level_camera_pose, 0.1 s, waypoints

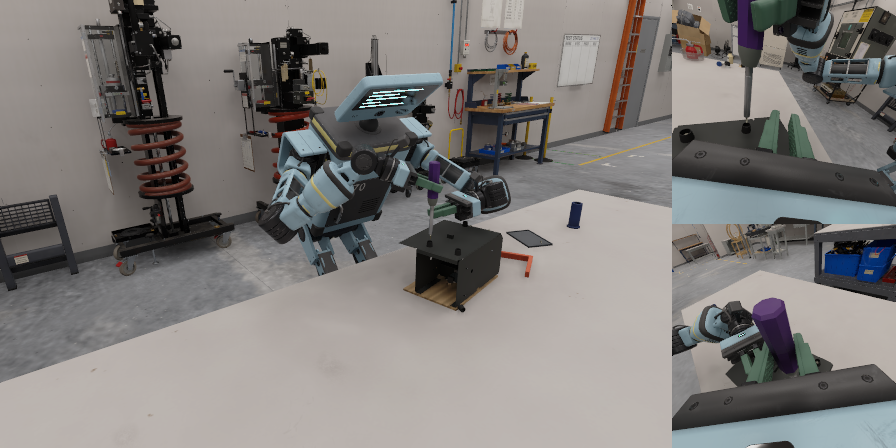R 257 298 1069, 93 38 -4, -4 0 -100, 27. L 271 399 1140, -94 13 -32, -33 0 95, 14. Base. Camera 624, -1 35 94, 100 4 0
R564575517593538496496500400027 L568600535406513468467500595014 B500500500

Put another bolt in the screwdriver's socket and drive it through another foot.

R564575517593538497497500400000 L568600535407514467467500594014 B500500501
